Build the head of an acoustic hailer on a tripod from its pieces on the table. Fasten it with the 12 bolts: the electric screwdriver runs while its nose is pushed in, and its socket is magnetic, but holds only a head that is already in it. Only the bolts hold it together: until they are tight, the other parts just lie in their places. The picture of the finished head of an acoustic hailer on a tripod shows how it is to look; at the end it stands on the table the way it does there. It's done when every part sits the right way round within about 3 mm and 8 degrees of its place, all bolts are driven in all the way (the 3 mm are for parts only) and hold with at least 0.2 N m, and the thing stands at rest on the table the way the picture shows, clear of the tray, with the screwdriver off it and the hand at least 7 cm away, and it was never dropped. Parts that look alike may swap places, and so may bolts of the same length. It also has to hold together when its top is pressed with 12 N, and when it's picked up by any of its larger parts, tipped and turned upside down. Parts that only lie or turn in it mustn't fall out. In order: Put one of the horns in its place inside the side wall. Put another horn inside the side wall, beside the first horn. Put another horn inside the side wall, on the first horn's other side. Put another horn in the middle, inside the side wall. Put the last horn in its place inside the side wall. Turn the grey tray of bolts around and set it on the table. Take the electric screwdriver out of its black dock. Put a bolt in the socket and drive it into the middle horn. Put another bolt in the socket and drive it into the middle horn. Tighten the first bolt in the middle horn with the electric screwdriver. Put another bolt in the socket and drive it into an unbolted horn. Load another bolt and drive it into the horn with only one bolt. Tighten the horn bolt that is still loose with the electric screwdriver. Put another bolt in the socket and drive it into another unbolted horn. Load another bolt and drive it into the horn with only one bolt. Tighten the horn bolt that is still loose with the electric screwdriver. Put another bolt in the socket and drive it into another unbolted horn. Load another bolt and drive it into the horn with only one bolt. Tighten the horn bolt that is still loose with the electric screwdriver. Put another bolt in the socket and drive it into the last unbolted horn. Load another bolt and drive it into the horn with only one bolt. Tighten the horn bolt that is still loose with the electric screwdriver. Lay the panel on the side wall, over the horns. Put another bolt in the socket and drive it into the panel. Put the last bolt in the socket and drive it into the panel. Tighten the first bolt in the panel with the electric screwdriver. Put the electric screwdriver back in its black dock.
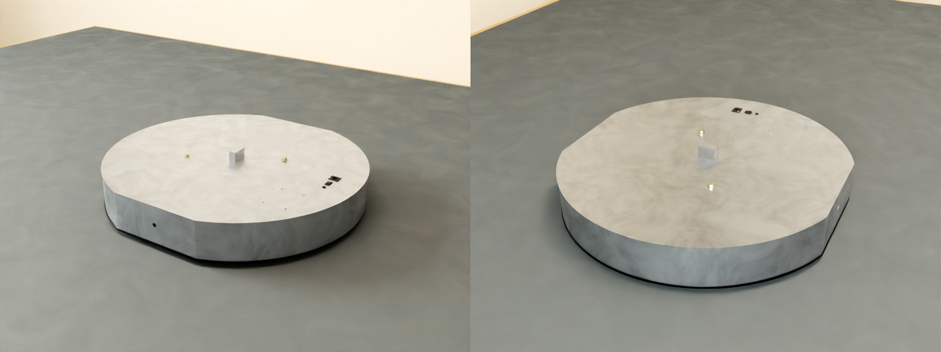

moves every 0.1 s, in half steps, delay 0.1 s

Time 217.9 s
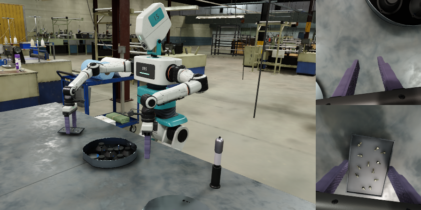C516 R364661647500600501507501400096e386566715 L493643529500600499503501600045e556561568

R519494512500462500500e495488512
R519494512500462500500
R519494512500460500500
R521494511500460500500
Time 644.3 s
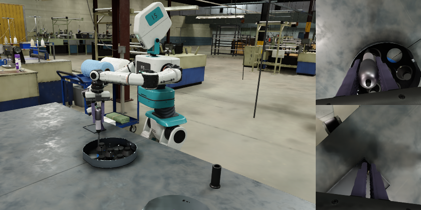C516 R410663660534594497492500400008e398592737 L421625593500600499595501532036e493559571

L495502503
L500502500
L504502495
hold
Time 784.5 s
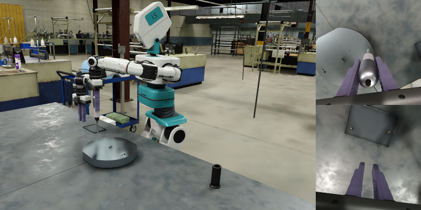C516 R384644645499600500589501455019e397576721 L418606592500600500458500591036e492548572

R522510513499432498500
R523510515500432500500
R524510513500432500497
R524510513500432500500
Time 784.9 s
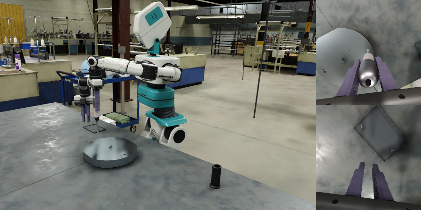C516 R390646649499600499600501505016e396576725 L418606592500600500458500591036e492548572

R524510513502432499500
R523510515502432499500
R522510513500432500497
R524512513500432500507
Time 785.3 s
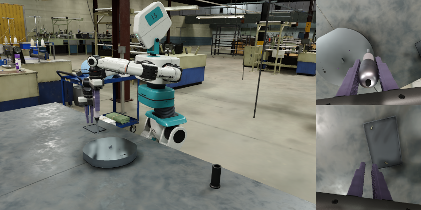C516 R395648652499600500584501555013e395577727 L418606592500600500458500591036e492548572

R524512513500432500500
R524512513500432500500
R523512515502432499500
R522512513502434499500
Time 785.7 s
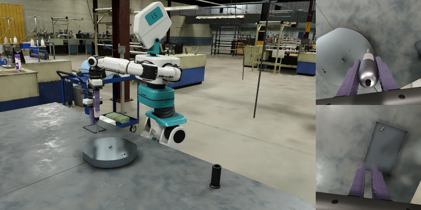C516 R400651656499600499545501589013e395577730 L418606592500600500458500591036e492548572

R519514512499440498503
R517522509499450498500
R513528506500464500494
R508532505500478500500
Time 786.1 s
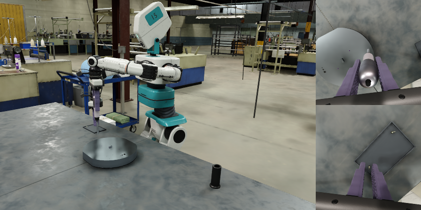C516 R403656658500600499509501600016e395578732 L418606592500600500458500591036e492548572

R504530502500490500500
R501524502500498500504
R500516500
R500506500500500500500
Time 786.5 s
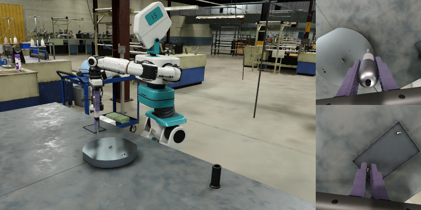C516 R404661659500600499504501600010e395581732 L418606592500600500458500591036e492548572

R500500500
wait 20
R500502500
R500506500
R500510500
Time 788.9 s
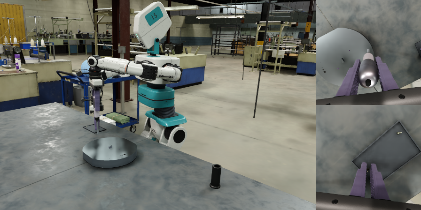C516 R404661658500600499504501600010e395581731 L418606592500600500458500591036e492548572

R502514499
R502512499
R501508502
R501504502
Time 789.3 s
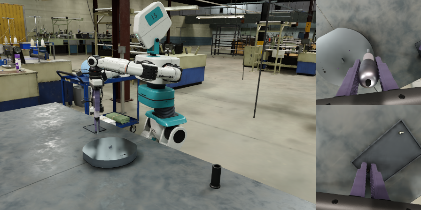C516 R404664658500600499504501600010e396582731 L418606592500600500458500591036e492548572

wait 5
R501504502500500500497
hold
hold
R501504502500500500508
R500504500500500500497
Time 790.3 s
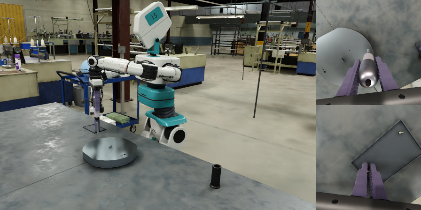C516 R404664659500600499504501600007e396582731 L418606592500600500458500591036e492548572

hold
R500504500500500500497
R500504500500500500500
hold
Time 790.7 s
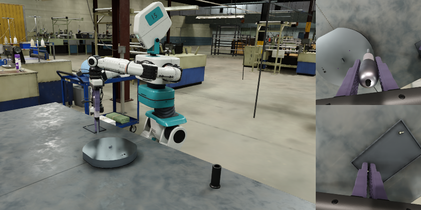C516 R404664658500600499504501600006e396582731 L418606592500600500458500591036e492548572

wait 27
R500502500
R500498500
R498492501
R496484505
R493482509
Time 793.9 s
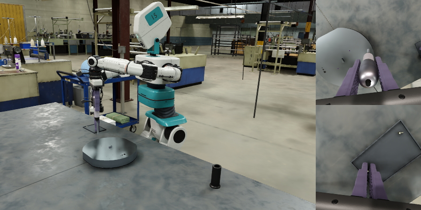C516 R404662659500600499504501600006e395581732 L418606592500600500458500591036e492548572

R491490512
R489498513
R491508512
R494516510
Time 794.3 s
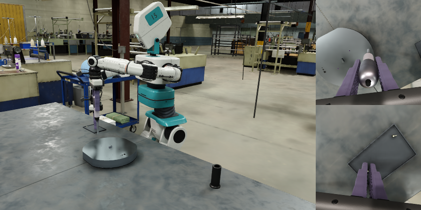C516 R401662662500600499504501600006e395581735 L418606592500600500458500591036e492548572

R498514508
R499508503
hold
hold
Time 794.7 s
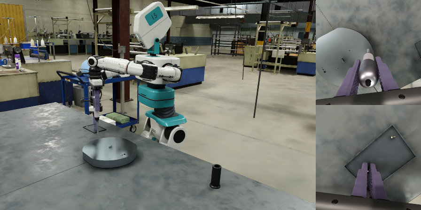C516 R401664662500600499504501600006e395581735 L418606592500600500458500591036e492548572

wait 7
R501500502500500500505
R501500502500500500504
hold
hold
hold
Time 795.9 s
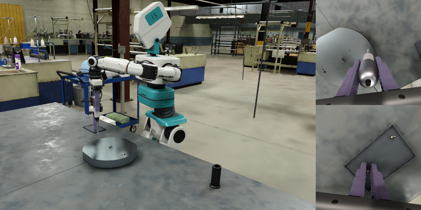C516 R401664663500600499504501600010e395581735 L418606592500600500458500591036e492548572

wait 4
R500496500
R499492498
R499484498500504500500
R500478500500512500500
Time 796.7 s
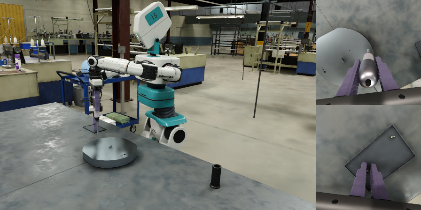C516 R401663662500600499504501600010e395581735 L418606592500600500458500591036e492548572

R501478502501528502500
R503482501501544502500
R504486500501560502500
R504490500501574502500
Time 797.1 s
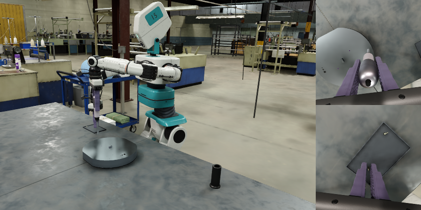C516 R402658662499600500530500595010e394580735 L418606592500600500458500591036e492548572

R503494501501582502500
R503496501501584502500
R504496500501584502500
R505496501503584501500
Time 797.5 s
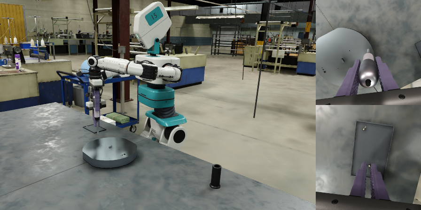C516 R403657662498600501580501560010e395582735 L418606592500600500458500591036e492548572

R505496501503584501500
R505496501503584501500
R505496501503584501500
R505496501503584501500
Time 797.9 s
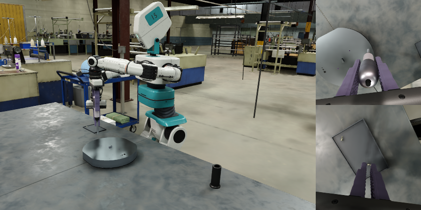C516 R404656661500600504600500501010e396584734 L418606592500600500458500591036e492548572

R505496501503584501500
R504496500502584499500
R506496499502584499500
R505496501502584499500
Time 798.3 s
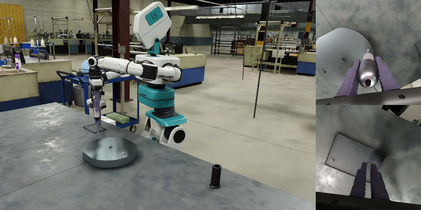C516 R404655660503600505580500441010e397587734 L418606592500600500458500591036e492548572

R506496499502584499500
R507498500501584497503
R506502499501576497500
R503512498502562499500
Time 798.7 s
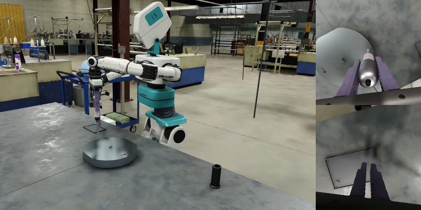C516 R405655660508600502523500403010e398590736 L418606592500600500458500591036e492548572

R502520499500544500500
R500524500500528500503
R500522500500514500497
R502518499
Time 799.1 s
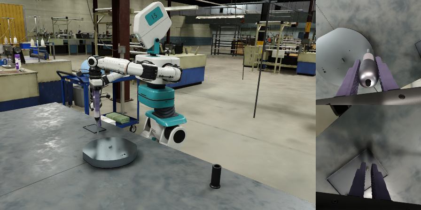C516 R405659660508600501500501400011e399593737 L418606592500600500458500591036e492548572

R500512500
R500504500500500500500
hold
hold
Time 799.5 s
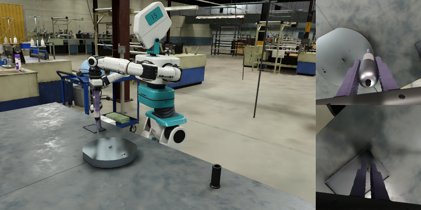C516 R405661660508600501499501400010e400594737 L418606592500600500458500591036e492548572

R500500500500500500503
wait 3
R500498500500500500497
hold
hold
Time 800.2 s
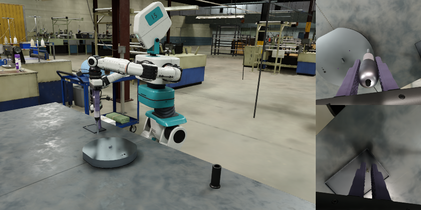C516 R405661660508600501499501400013e399594737 L418606592500600500458500591036e492548572

R500500500500500500508
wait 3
R500500500500500500497
hold
hold
R501500502500500500508
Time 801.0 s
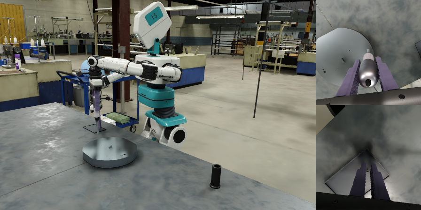C516 R405661660509600501499501400011e400594737 L418606592500600500458500591036e492548572

hold
hold
R500500500
R500502500
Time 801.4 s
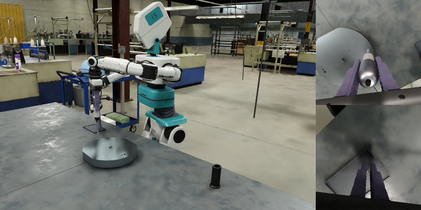C516 R405661660509600501499501400009e400594737 L418606592500600500458500591036e492548572

R502506499
R502510499
R503512501
R503512501
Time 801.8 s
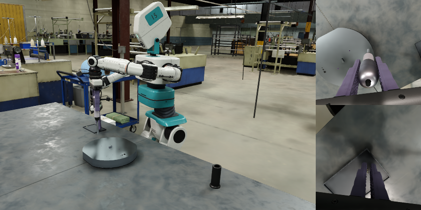C516 R405663660509600501499501400009e400594737 L418606592500600500458500591036e492548572

R501510502
R501506502
hold
hold
hold
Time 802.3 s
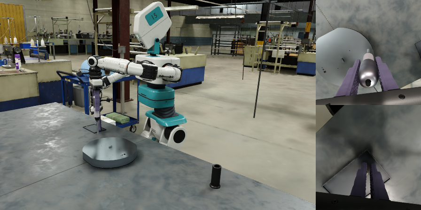C516 R405664660508600500499501400009e400595737 L418606592500600500458500591036e492548572

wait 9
R501504502500500500497
hold
hold
R500504500500500500497
hold
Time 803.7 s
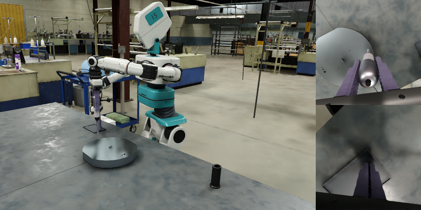C516 R405664660508600500499500400002e400595737 L418606592500600500458500591036e492548572

R500504500
R500504500499500498508
hold
R500504500500500500500
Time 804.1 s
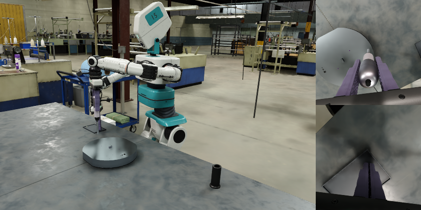C516 R405664660509600500499500400002e400595737 L418606592500600500458500591036e492548572

hold
hold
R500504500500500500508
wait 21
R500504500500500500490
R500500500 L501498502
R498494501 L503498505
